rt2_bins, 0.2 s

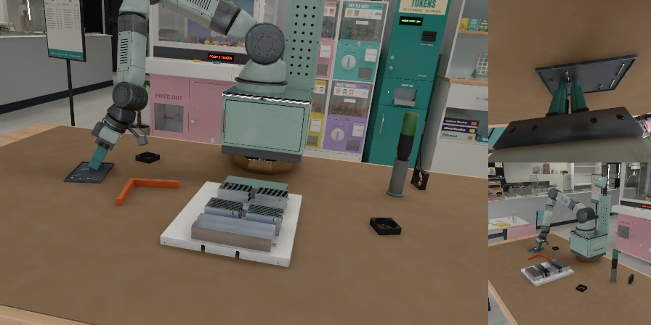R 234 -459 20, 15 -44 -88, 95 31 0, 11. Camera 1210 152 428, -93 -17 -33, -20 98 7

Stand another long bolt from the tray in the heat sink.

0 128 128 128 128 128 128 238
